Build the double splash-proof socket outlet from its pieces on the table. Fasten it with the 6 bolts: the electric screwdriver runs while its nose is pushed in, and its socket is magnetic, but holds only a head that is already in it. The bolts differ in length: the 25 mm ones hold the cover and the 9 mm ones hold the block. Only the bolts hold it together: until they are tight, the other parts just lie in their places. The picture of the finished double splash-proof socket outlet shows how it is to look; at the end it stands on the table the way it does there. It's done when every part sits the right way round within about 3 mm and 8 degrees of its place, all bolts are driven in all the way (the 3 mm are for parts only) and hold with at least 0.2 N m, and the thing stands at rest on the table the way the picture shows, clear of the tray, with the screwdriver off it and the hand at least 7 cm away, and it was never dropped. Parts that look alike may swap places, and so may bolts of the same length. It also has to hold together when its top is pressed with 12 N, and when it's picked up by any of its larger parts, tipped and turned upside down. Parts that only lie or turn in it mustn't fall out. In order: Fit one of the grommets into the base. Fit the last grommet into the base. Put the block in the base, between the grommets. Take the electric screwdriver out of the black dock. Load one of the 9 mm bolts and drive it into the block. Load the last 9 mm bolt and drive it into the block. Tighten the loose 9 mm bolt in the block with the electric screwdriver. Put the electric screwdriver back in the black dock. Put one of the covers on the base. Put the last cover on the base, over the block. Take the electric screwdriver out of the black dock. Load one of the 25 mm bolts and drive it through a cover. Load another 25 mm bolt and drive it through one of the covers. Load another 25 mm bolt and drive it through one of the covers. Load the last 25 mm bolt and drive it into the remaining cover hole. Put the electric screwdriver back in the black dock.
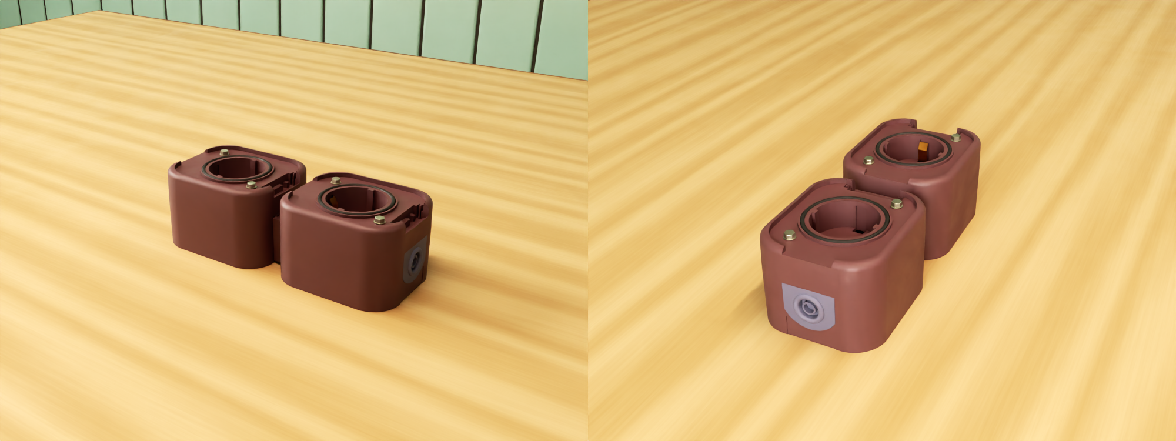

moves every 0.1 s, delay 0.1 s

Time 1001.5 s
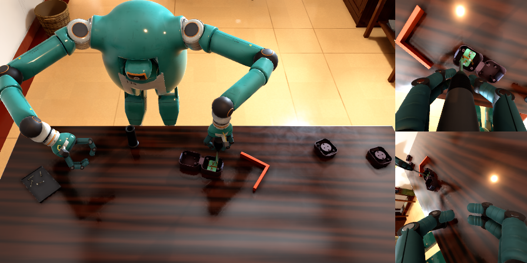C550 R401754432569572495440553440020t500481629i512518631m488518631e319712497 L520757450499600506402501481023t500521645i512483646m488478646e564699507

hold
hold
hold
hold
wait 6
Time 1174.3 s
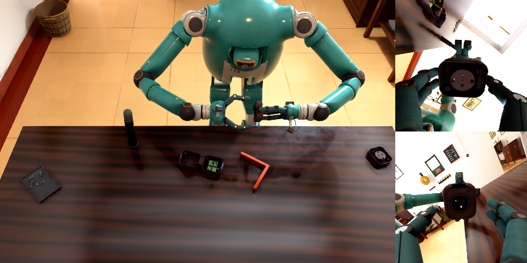C550 R549738478600501500500551414094t500444645i512555647m488555647e441746533 L561738478400501499499414450081t500552645i512454647m488454647e670743533

R516499501t500505500
R513500500t500508501i500496501m500496501
R509500500t500512501i500493501m500493501
R506500500t500511500i500492500m500492500
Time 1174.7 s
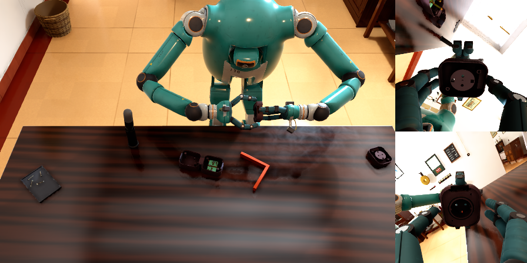C550 R555738478600501501501551414086t500449645i512552647m488552647e444747530 L561738478400501499499414450081t500552645i512454647m488454647e670743533

Rt500495500i500501500m500501500
R501500500t500490499 L500500500
Rt500489499
Rt500496499
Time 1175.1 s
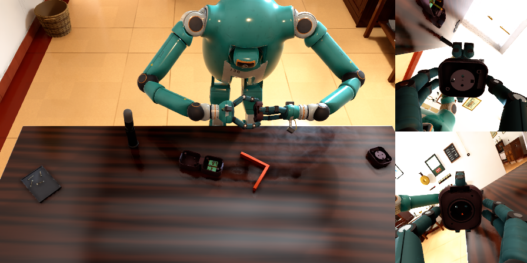C550 R557738478600500501501551414081t500451646i512549647m488549647e445747529 L561738478400501499499414450081t500552645i512454647m488454647e670743533

hold
Rt500501500
Rt500507500i500498499m500498499
Rt500507500i500490499m500490499
Rt500511501i500490500m500490500
Rt500503500i500499500m500499500
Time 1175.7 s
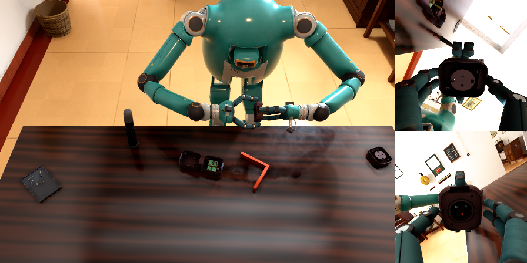C550 R557738478600501501501551414080t500451645i512548646m488548646e445747529 L561738478400501499499414450081t500552645i512454647m488454647e670743533

Rt500506500i500498500m500498500
Rt500505500i500497500m500498500
Rt500506500i500495500m500496500
Rt500508500i500493500m500493500
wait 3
Rt500508499
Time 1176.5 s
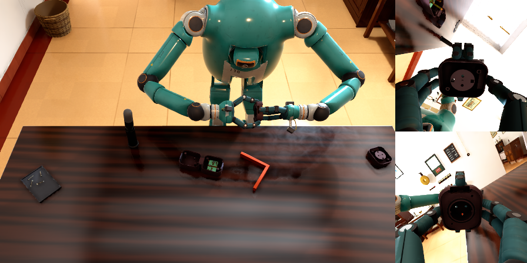C550 R557738478600501501501551414069t500457646i512543647m488543647e445747529 L561738478400501499499414450081t500552645i512454647m488454647e670743533

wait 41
Lt500496501i500503500m500504500
Lt500501500i500500501m500500501
Lt500502500i500498500m500498500
Lt500503500i500497500m500497500
Lt500504500i500496500m500496500
Lt500507500i500492500m500491500
Li500491500m500491500
Lt500503500
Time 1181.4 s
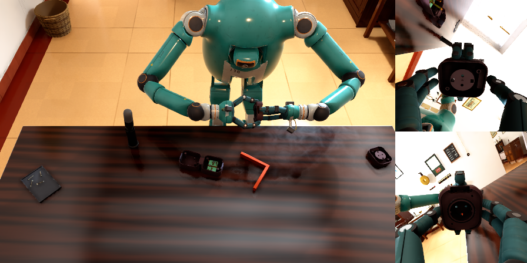C550 R557738478600501501500551414069t500457645i512543647m488543647e445747529 L561738478400501499499414450095t500558646i512447647m488447647e670743533

hold
hold
hold
Lm500499500
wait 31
L504500500
L510500500
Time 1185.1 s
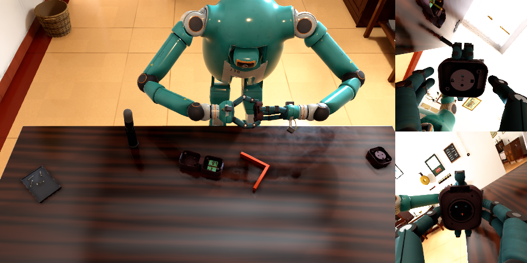C550 R557738478600501501501551414069t500457645i512543647m488543647e445747529 L561738478400501499499414450101t500560646i512442647m488442647e670743533

L519501500e509494509
L526501500500500499500
R497501498500500503500 L527500500500500490500
R492504495499500508500 L524501501500500480500
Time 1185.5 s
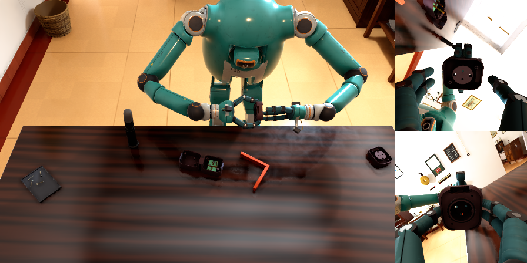C550 R557738478600501501501550414069t500457645i512543647m488543647e445746529 L569738478400502499499414450101t500560646i512442647m488442647e674740536

R485506489497500515500 L521501501500501475500
R478510484496500522500 L520503502500501472500
R474512480495500526500 L520505502500500471500
R472513479495499528500 L521507503500500471500
